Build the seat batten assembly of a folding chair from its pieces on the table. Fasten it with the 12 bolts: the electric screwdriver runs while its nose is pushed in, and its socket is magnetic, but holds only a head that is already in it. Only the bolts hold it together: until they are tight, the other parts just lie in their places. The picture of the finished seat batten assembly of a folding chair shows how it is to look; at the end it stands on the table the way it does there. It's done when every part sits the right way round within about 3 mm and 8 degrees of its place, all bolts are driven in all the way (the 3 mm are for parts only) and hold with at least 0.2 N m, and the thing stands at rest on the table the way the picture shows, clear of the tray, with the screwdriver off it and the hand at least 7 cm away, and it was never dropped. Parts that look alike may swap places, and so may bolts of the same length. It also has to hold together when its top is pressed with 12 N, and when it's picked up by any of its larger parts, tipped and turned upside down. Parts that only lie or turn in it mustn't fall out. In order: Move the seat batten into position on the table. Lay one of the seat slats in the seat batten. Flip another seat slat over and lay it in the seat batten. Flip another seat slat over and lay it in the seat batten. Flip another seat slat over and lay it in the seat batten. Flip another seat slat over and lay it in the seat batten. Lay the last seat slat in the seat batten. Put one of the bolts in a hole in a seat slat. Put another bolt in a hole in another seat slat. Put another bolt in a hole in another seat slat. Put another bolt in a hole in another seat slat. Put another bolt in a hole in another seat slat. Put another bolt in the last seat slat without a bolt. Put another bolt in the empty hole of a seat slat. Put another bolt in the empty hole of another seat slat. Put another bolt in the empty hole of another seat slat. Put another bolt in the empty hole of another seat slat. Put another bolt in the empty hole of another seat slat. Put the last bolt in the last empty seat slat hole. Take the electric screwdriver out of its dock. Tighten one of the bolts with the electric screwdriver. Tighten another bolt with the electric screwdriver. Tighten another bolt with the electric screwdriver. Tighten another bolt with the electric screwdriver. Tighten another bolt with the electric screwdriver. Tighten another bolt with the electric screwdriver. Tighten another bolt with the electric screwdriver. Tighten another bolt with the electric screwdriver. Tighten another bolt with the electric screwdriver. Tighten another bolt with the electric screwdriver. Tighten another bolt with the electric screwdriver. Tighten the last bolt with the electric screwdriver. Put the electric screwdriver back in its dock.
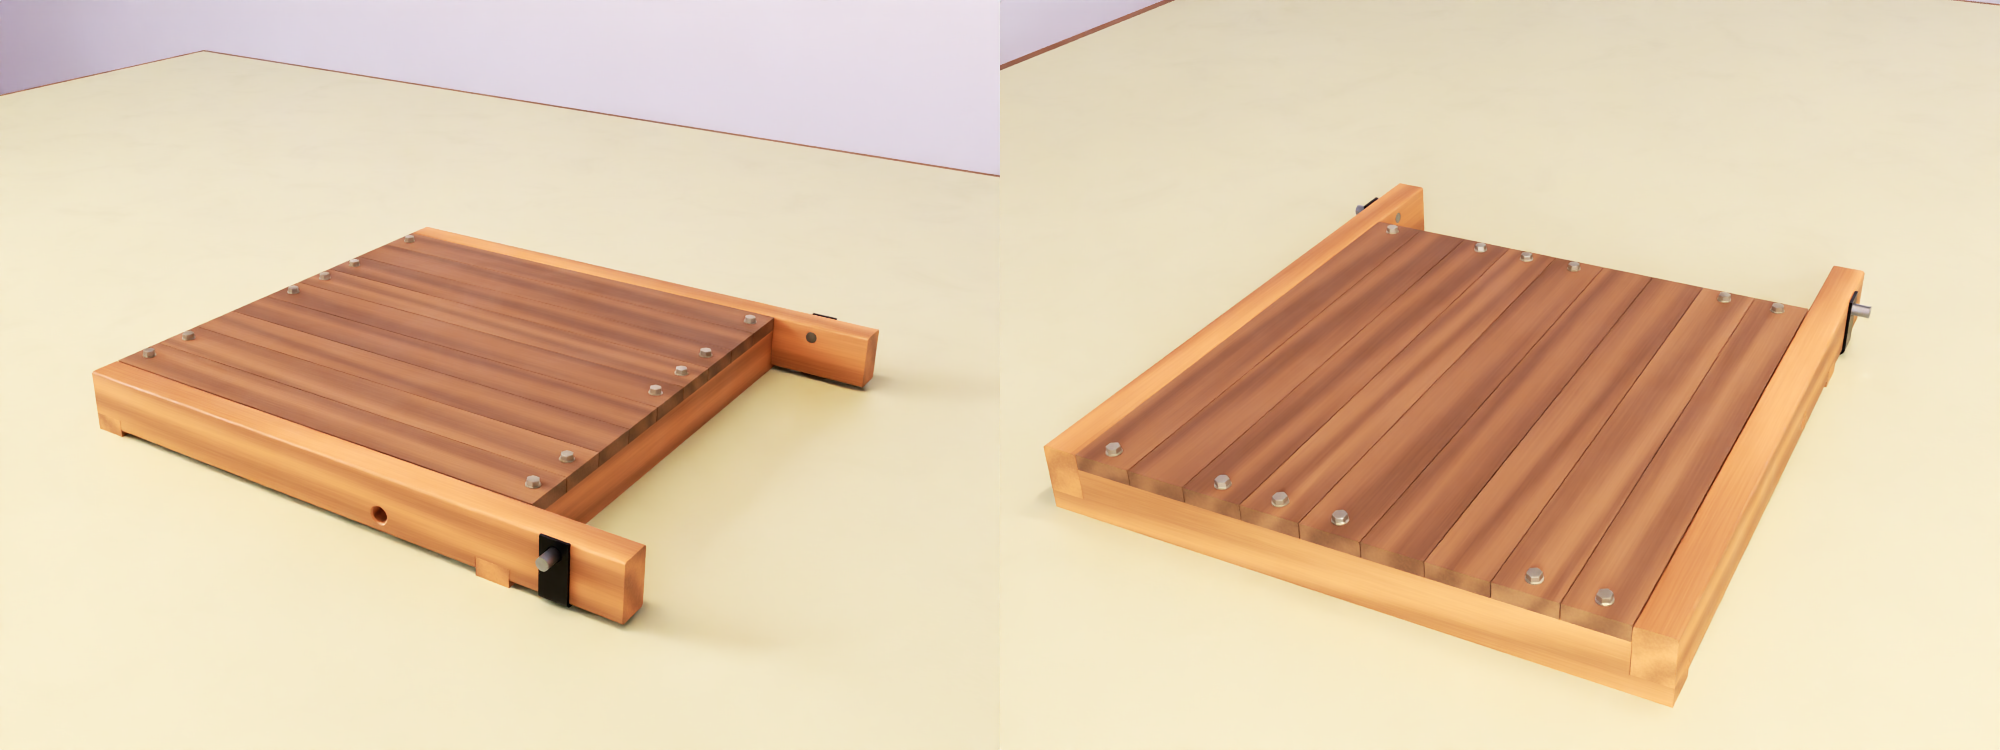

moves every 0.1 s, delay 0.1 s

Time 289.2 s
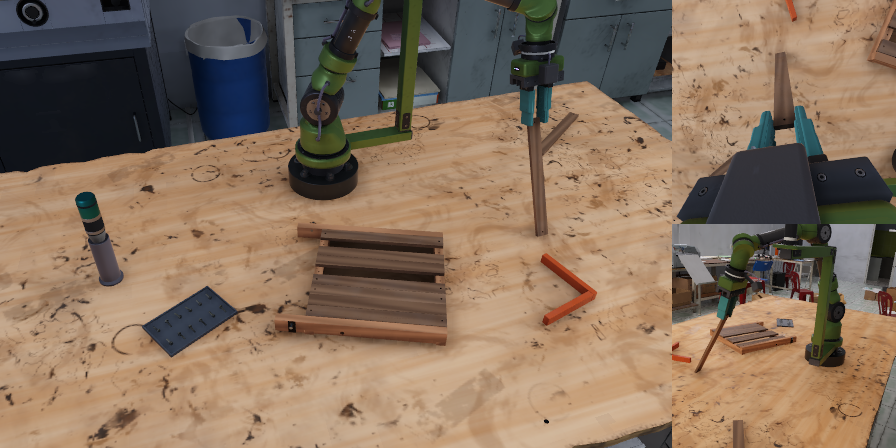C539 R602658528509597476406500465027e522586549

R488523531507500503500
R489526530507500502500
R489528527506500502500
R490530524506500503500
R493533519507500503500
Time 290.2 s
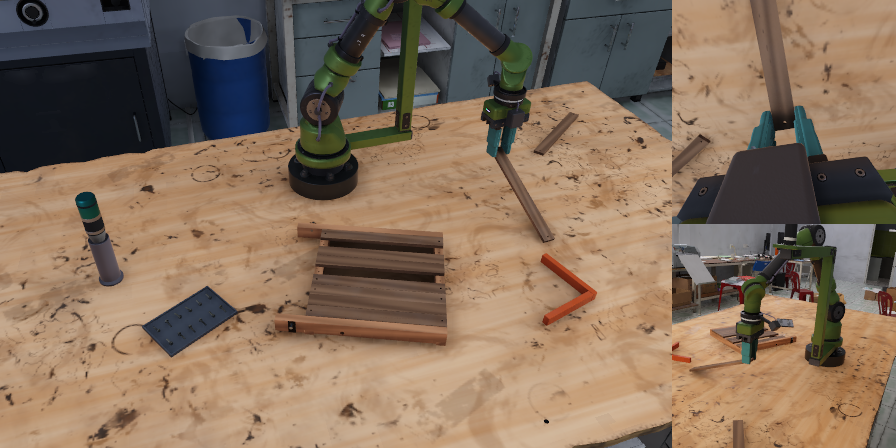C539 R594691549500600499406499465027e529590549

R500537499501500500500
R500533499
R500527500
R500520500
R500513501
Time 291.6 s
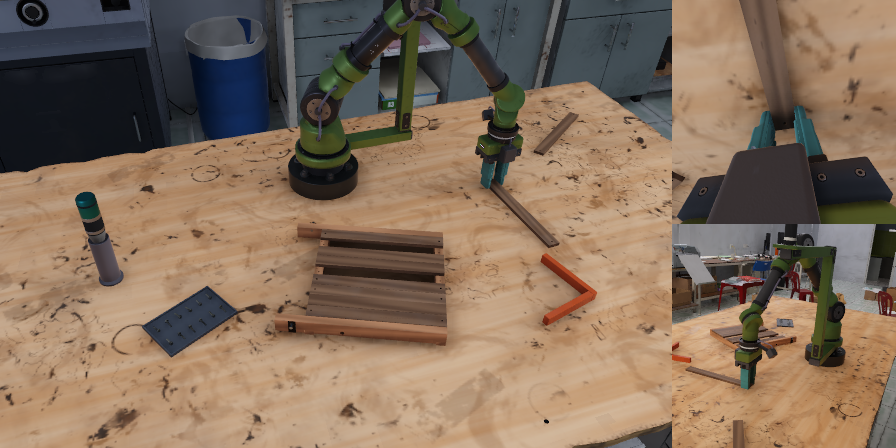C539 R594712549500600500406500465026e541598547

hold
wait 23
R500500500500500500496
R501500498
R502499494
R504499488
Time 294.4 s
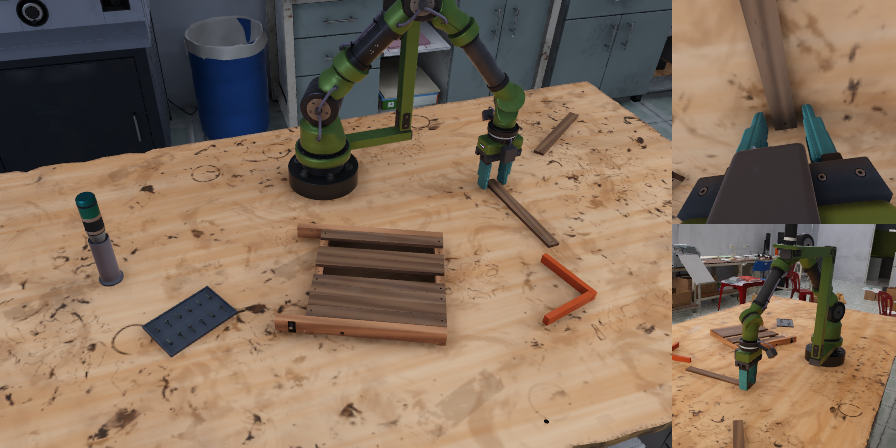C539 R594712549500600500406500465044e541598547

R506499483
R507499481500500500496
R507499482
R505499486
R504499491500500500496
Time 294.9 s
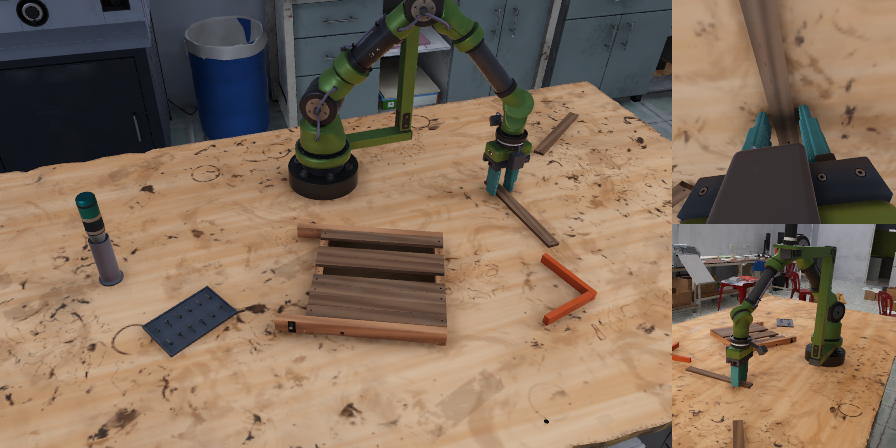C539 R597711540500600500406500465036e542600543

R502500495
R501500498500500500496
hold
R500500500500500500496
hold
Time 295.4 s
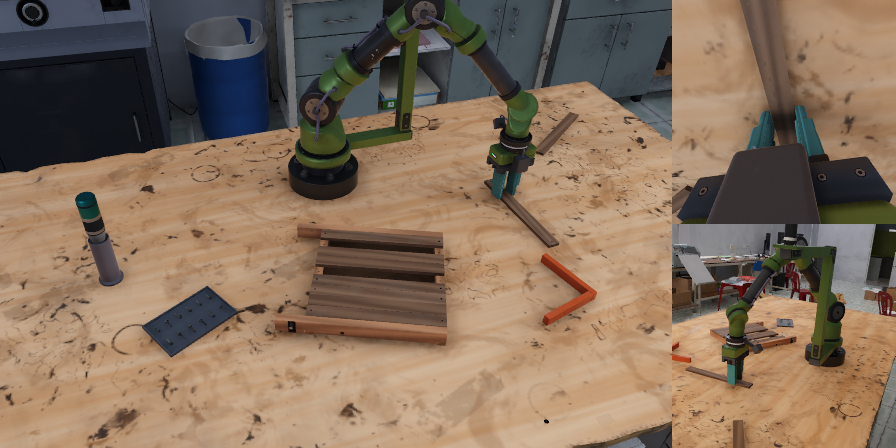C539 R599711538500600500406500465028e542600542

R500500500500500500496
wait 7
Re500499505
hold
hold
R499496500
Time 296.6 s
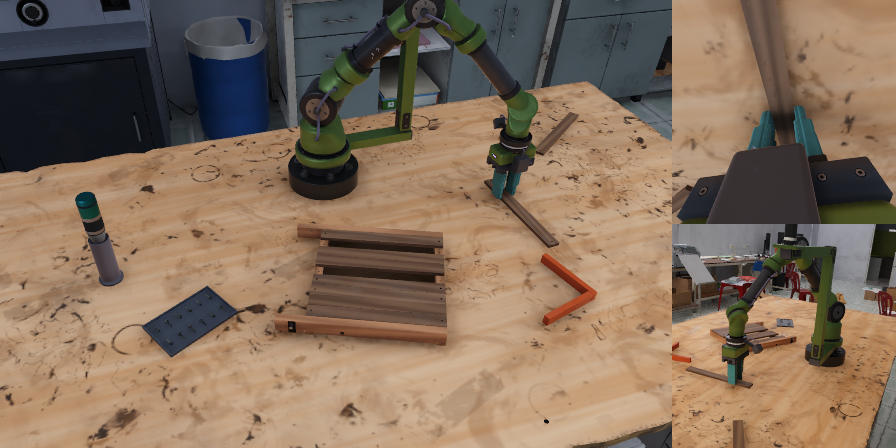C539 R599711538500600500406500465026e542600543

R499489500e493495495
R496481494500504500500e486491489
R490476486500511500500
R482478477500517500500
R476485470500522500500
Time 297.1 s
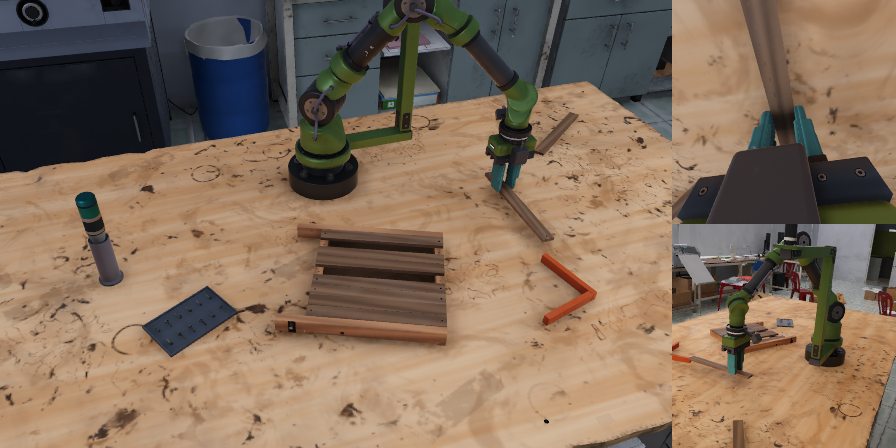C539 R595702534500600500403500475026e537596540

R473491467500524500500
R473495466500524500500
R474498467500524500500
R475499469500525500500
R476499470500524500500
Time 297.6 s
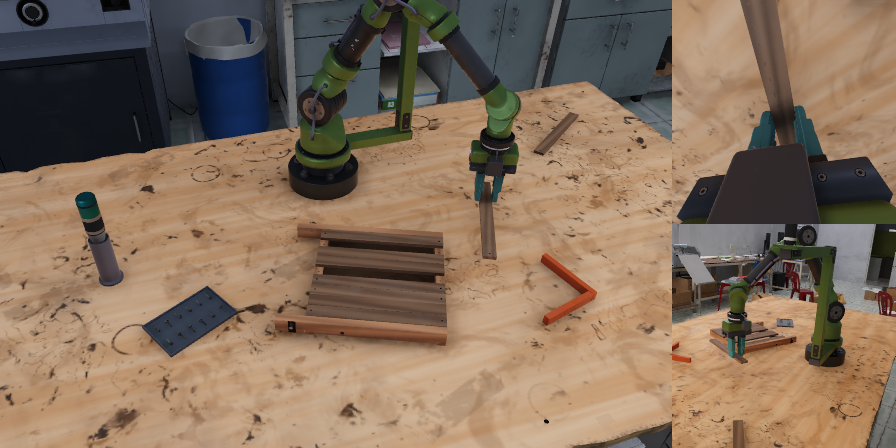C539 R582699518500600500401500516026e527591538

R476499471499524501500
R476499471499524501500
R477499471500524500500
R477499471500525500500
R477499471500524500500
